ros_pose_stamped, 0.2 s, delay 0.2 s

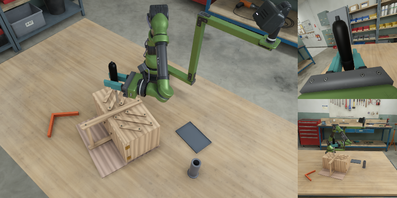R 392 80 1085, 35 -94 0, -94 -35 -1, 34. Camera 813 622 1745, -50 -41 -76, -63 77 0
pose: {position: {x: 0.3917, y: 0.0798, z: 1.0854}, orientation: {x: 0.581, y: -0.406, z: 0.581, w: 0.400}}
gripper: {position: 0.0341}

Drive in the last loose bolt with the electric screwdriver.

pose: {position: {x: 0.4261, y: 0.0683, z: 1.0860}, orientation: {x: 0.581, y: -0.405, z: 0.581, w: 0.400}}
gripper: {position: 0.0002}
